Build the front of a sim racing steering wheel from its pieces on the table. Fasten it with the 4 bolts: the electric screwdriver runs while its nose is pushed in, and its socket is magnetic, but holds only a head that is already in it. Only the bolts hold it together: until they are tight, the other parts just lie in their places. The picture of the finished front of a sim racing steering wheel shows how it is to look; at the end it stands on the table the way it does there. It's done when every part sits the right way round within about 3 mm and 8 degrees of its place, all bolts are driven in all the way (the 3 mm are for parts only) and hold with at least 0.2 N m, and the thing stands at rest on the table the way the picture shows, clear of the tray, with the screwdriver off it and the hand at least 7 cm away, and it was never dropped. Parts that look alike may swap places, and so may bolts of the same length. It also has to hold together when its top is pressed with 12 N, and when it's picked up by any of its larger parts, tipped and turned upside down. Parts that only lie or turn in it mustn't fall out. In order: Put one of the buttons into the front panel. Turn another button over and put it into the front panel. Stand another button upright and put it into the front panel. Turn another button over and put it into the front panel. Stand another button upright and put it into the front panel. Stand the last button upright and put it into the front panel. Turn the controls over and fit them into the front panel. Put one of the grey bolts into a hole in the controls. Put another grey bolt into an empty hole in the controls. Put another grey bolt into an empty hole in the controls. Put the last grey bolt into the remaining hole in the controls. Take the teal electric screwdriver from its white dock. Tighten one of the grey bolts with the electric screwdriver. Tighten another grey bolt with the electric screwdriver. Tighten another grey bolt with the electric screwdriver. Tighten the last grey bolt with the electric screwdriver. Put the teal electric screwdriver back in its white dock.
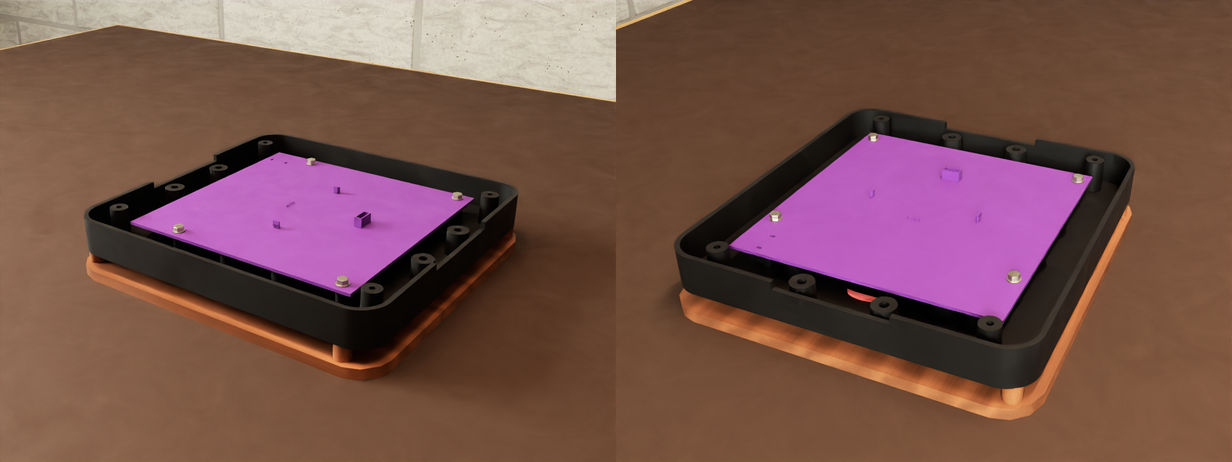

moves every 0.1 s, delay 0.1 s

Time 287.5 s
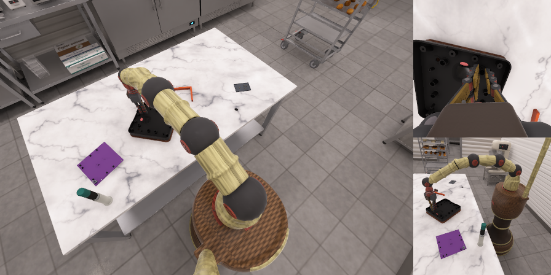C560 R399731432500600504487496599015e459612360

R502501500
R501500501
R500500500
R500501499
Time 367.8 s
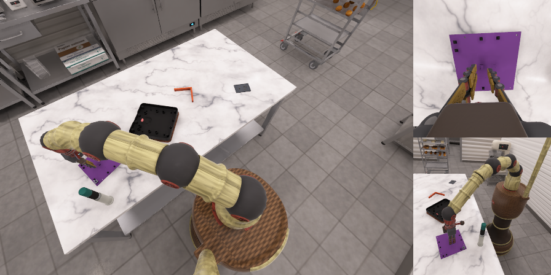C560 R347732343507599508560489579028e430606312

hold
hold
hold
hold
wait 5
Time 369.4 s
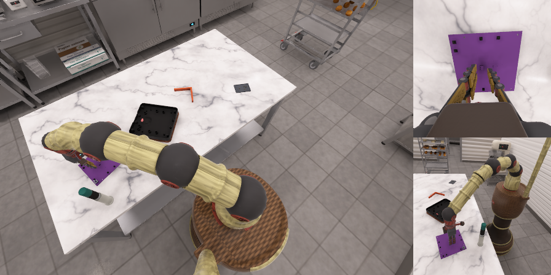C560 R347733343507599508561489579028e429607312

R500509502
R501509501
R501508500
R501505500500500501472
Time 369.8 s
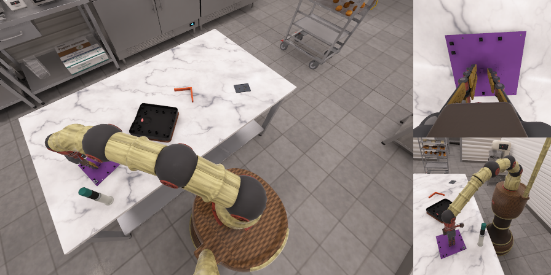C560 R346738343507599508561489579028e429611313

R502503500
hold
R502499500
hold
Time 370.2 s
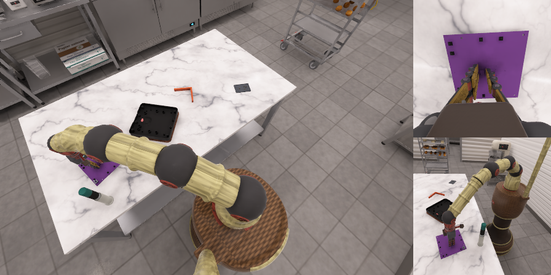C560 R346740344507599508561490579015e429612313

hold
hold
hold
hold
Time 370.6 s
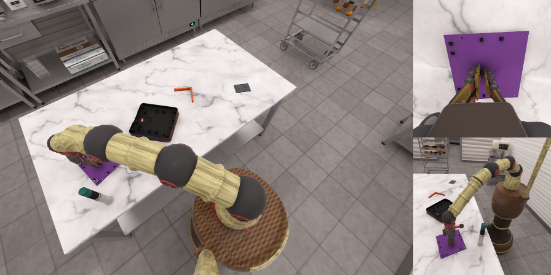C560 R346740344507599508561489579010e428612313

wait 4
R502496500
R502494500
R502488501
R502482501500499500500
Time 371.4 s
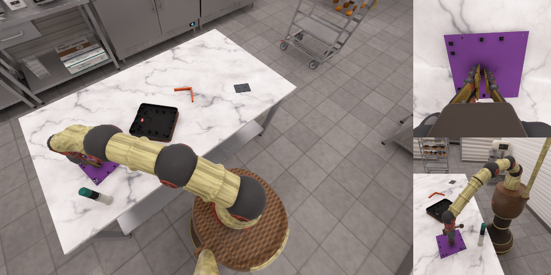C560 R347739344507599508561490579010e429612313

R505476502500496500500
R510474504499493499500
R516473509499488499500
R521474513499484499500
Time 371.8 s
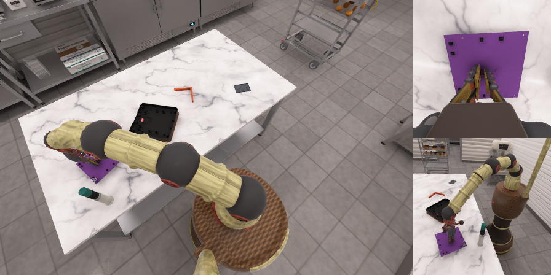C560 R348732345506599508557490582010e431605313

R525477515499481500500
R529480516499480499500
R530482518499480499500
R532485518499480499500
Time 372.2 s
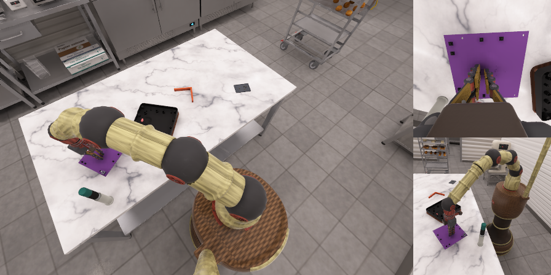C560 R356724350504600508538491592010e437593316

R531486520499480499500
R531487520499479499500
R531488521499479499500
R533490521499480499500
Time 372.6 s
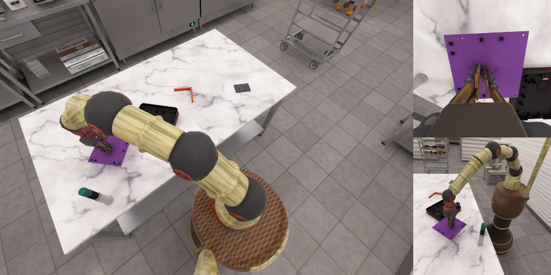C560 R368719358503600508510492599010e444585320

R533492521499480499500
R532491521499480500500
R531491520499480500500
R531492519500480499500
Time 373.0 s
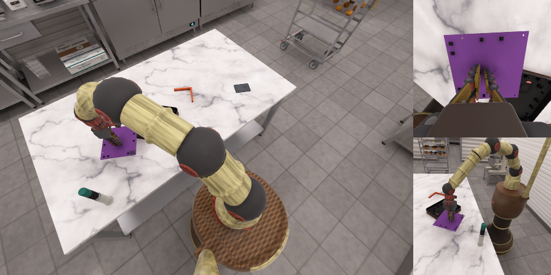C560 R381716368501600507478494597010e451578324

R531493518500480499500
R532494517500480499500
R534496518499480500500
R534497519499480500500
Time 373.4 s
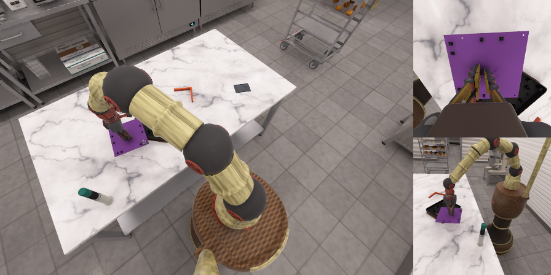C560 R393714376500600506452494587010e457574328

R533498520499480500500
R532498520500479500500
R532500518500479500500
R532501517500480500500
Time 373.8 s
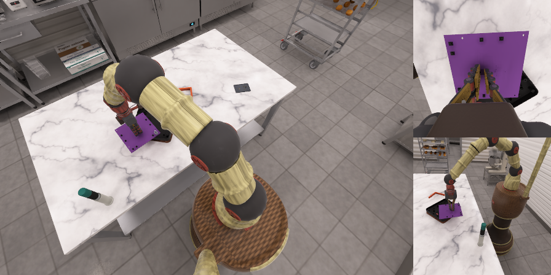C560 R404713383498600505432495573010e464571333

R534503517500480499500
R535505517500480499500
R534506518500480500500
R534506518499480500500
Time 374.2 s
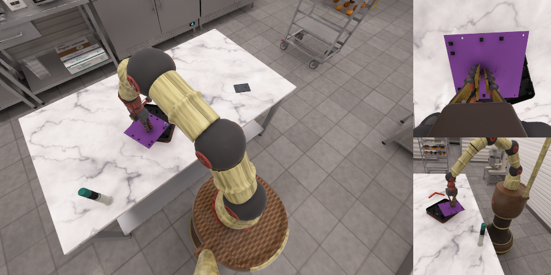C560 R416715391497600503414496550010e470569337

R530510518499480500500
R524514516500482500500
R517518512500486500500
R511518507500491500500
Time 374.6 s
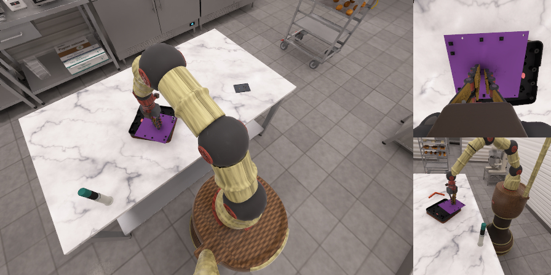C560 R428719398496600501403496524010e474571343

R507515503
R503508501501498501500
R501502500
R501499500
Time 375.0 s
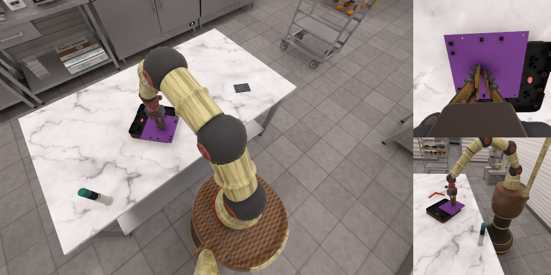C560 R432727401496600500401496513010e475575345

hold
hold
hold
hold
R501498499
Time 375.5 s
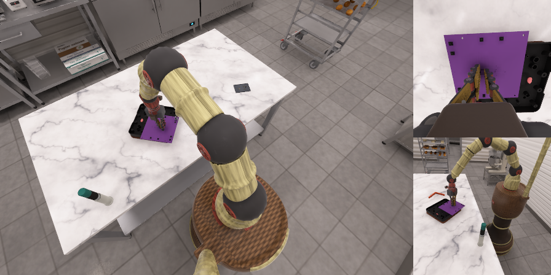C560 R431727401495600501401495512010e475576346

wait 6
R501498500
R501500501
R501501501
R501502501500500501500
R501501501
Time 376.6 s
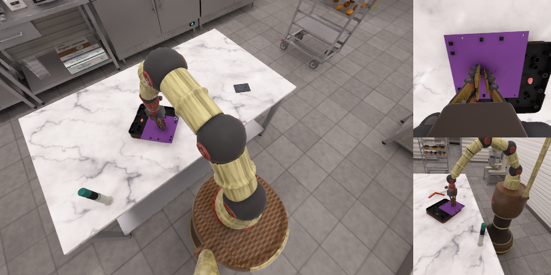C560 R431728401495600501401495512010e474576346

R502502500
R502502500
R501498500
hold
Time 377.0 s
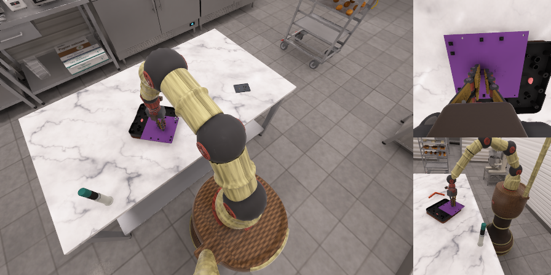C560 R431729402495600501401495513010e474577347

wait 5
R501498499500500500516
hold
hold
hold
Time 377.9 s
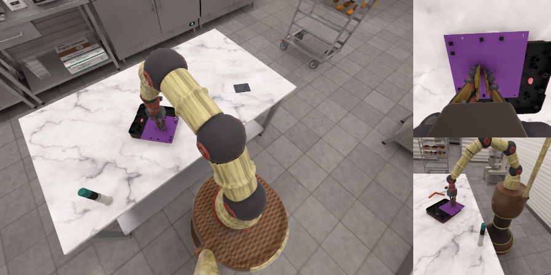C560 R431729401495600501401495513010e474577346

hold
hold
hold
hold
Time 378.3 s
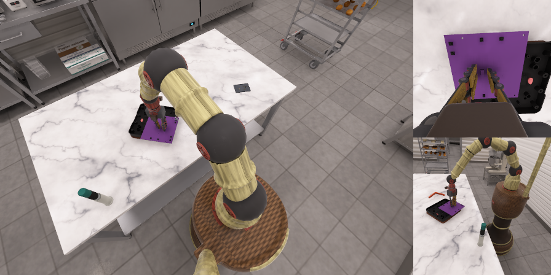C560 R431729402495600501401495512026e474577346

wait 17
R501496499
R500492500500501500500
R500487500
R501485500500503501500
R502485500500506503500
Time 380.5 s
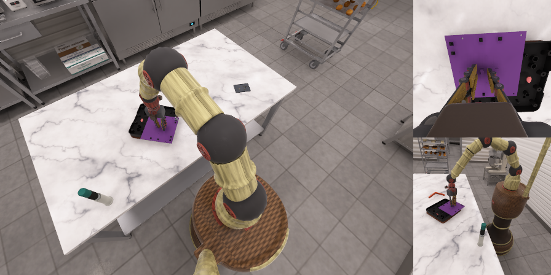C560 R431727402495600501401495513026e475575346

R503486500500511505500
R504486500500515507500
R505488499500517508500
R506489499499518508500
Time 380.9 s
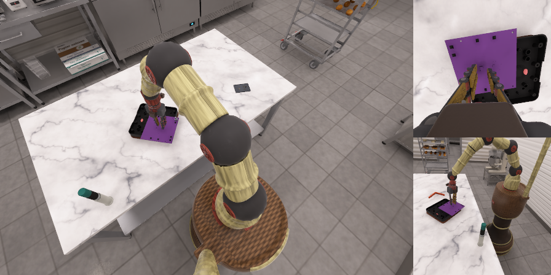C560 R432722402489599502404489527026e478571344

R506490499498519508500
R506490498498519508500
R507490498498518509500
R509491497497518509500
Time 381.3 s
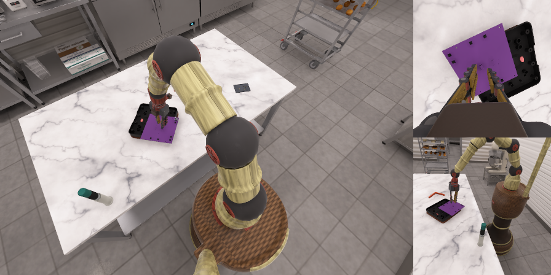C560 R433718401479598505416479550026e484566342

R510492499497518509500
R511494499496518508500
R510495499496518509500
R511496499495517509500
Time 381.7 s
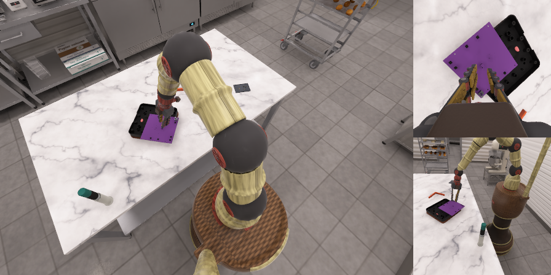C560 R437716400469595508434473570026e490564341

R511496498495517509500
R511496498495517509500
R510497497494517509500
R510497498493517509500
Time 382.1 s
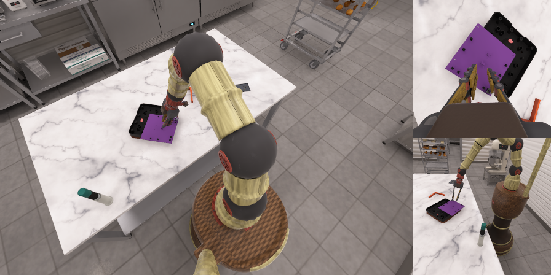C560 R440715400460591510454471584026e496563339

R510498498493517509500
R510499497493516509500
R510500497492516509500
R510500498492516510500
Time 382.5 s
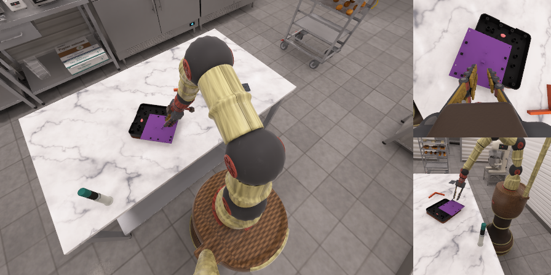C560 R444715399451586512482476596026e502565338

R510502498491515510500
R510502497491515510500
R509502498491515510500
R509503498490515509500
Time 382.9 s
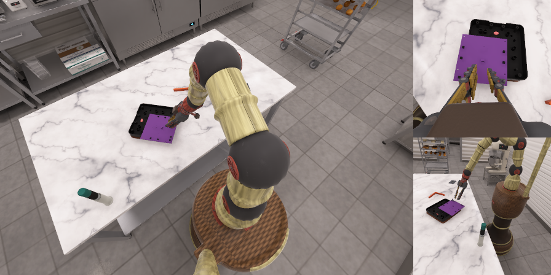C560 R447716398442580513506488599026e506568339

R509504498489514509500
R510504498489514510500
R510504498489513510500
R510504499489513510500
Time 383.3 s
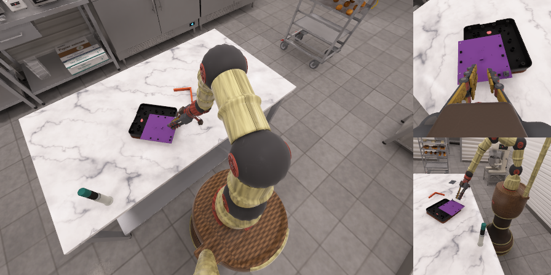C560 R450718397435574514527505596026e510571341

R509504498488513510500e508512516
R509504497488513510500
R508503497488512510500
R508505496487512510500
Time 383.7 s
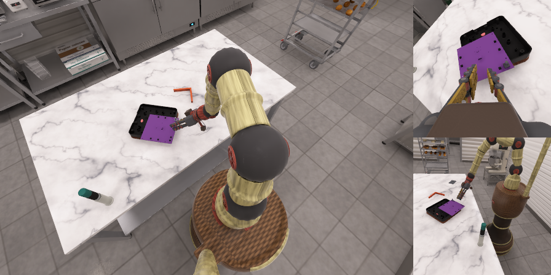C560 R453721396428567516542525588026e514577346

R508504497487511511500
R507504497487511511500
R506506498486510510500
R505506499486510510500
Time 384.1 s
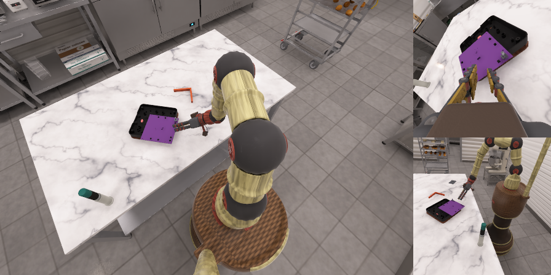C560 R456723395422560516549544576026e519583351

R505506499486510511500
R505507498486509511500
R505507498485509510500
R504507499485508510500
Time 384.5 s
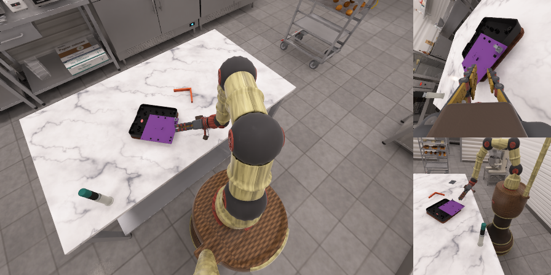C560 R457725394416551516550564558026e522591357

R503507498485508511500
R503508498485507511500
R502508498485507511500
R502509499484506510500
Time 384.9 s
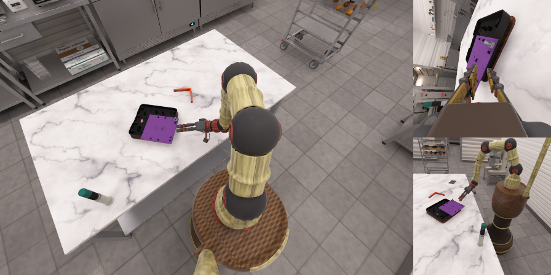C560 R458728394410541516544583534026e525600362

R501509498484506510500
R499508499485505510500
R496507498487505509500
R493504500489504508500
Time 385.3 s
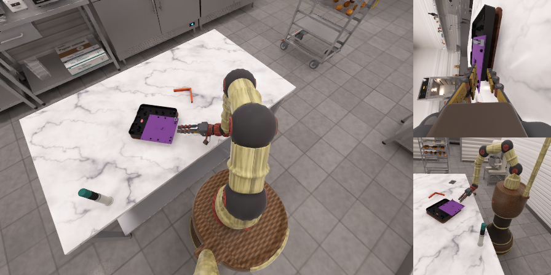C560 R458731394407532515534593513026e527610366

R491501500493502505500
R491500501497501502500
R493498500
hold
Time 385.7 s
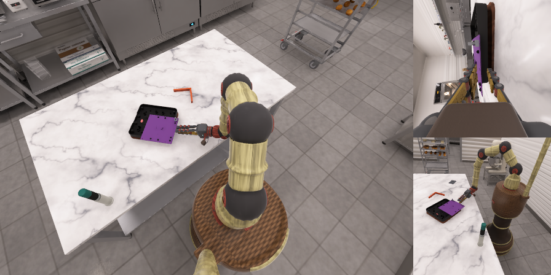C560 R455733395404525515526597499026e525615368

hold
hold
hold
hold
hold
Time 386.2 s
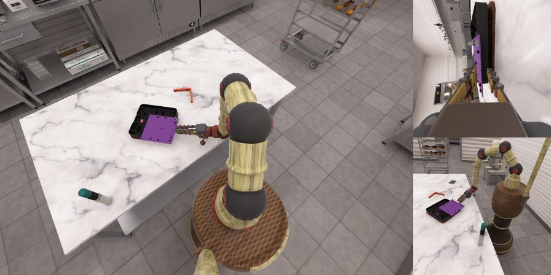C560 R454733395405526515526597499026e525615368

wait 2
R499499499
R498499499
R495499499
R491499500
R488499500
R488499500
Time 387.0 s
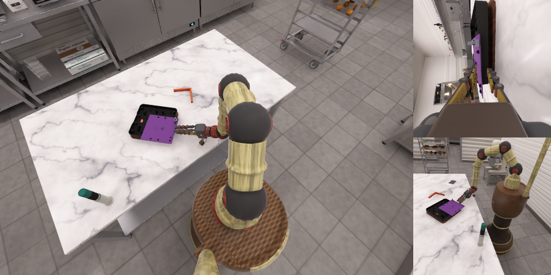C560 R452733395405526515526597499026e523615368

R490498500500500501474
R492498500
R495498500501500500500
hold
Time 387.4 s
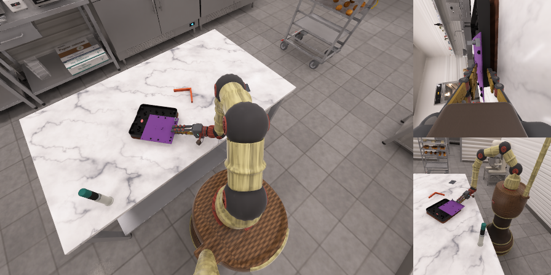C560 R448734395404525515525597499026e520616368

hold
hold
hold
R500499499
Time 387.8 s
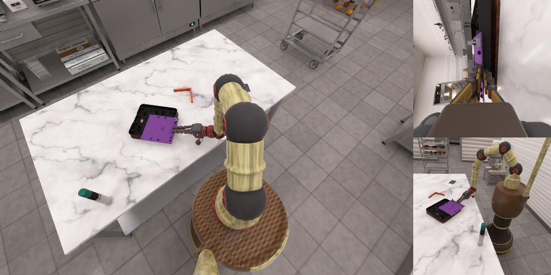C560 R448733395404525515525597500005e519616368

hold
hold
hold
hold
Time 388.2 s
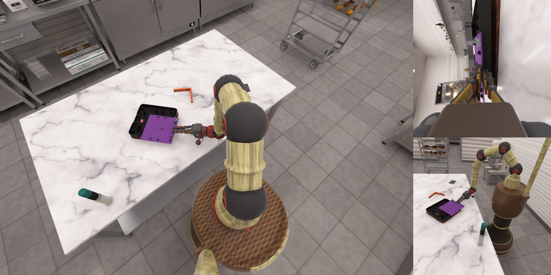C560 R448733395404524515524597499004e519617368

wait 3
R500496499
R501492499
R501483499
R501475499
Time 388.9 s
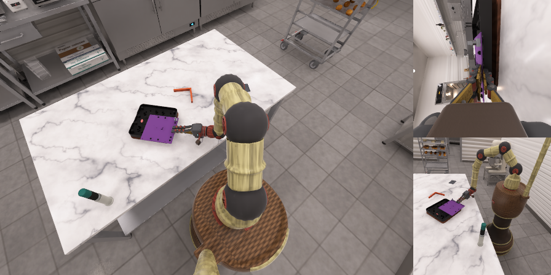C560 R448732395404524515524597499003e519616368

R500466499499500499500
R500460499497500499500
R500452500493501501500
R501449499489502503500
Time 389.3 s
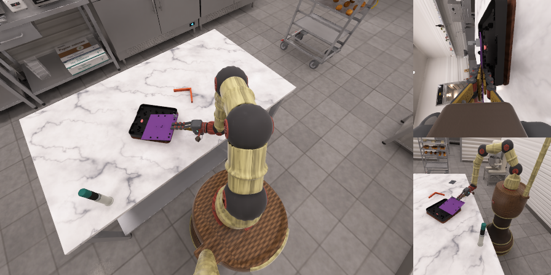C560 R448721395405526516525597497001e520603364

R501452499485503504500
R500457500482503504500
R500466500481503504500
R501474499481504505500
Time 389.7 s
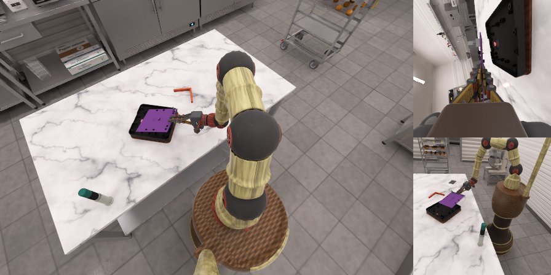C560 R448704396405526515523595481001e521586359

R501485498477505505500
R500493499471506506500
R499498499464507506500
R498498499460509507500
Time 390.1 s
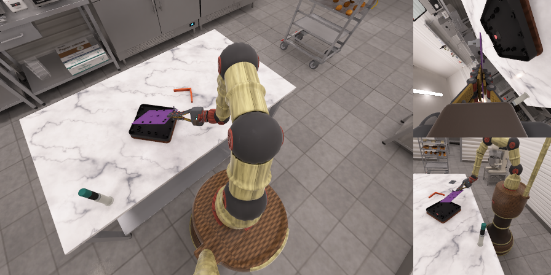C560 R449695396404525513514583446001e521580358

R499498498455510508500
R499499497451511509500
R500499498448511509500
R499499499447512509500
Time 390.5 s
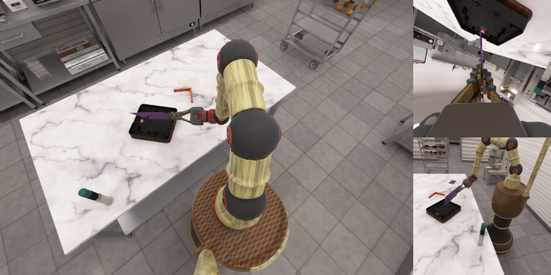C560 R448695396403522511498537407001e521580360

R499498499447512509500
R499498498448512509500
R500498498451511509500
R500498498454510508500
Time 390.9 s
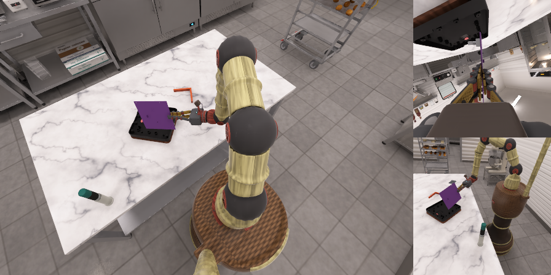C560 R448695398403519512482464409001e520579363

R499498499460508507500
R499498498467507506500
R499498498474506505500
R500498499478505504500
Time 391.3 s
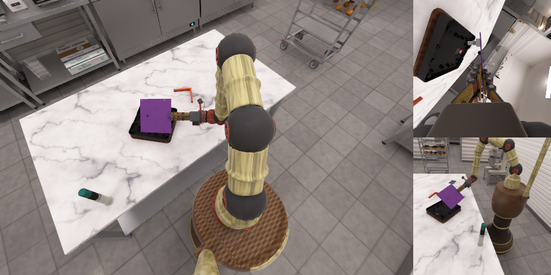C560 R448695398402517514478419446001e520579365

R500504499480504504500
R500511499481504504500
R499522499482504504500
R499530499483504503500
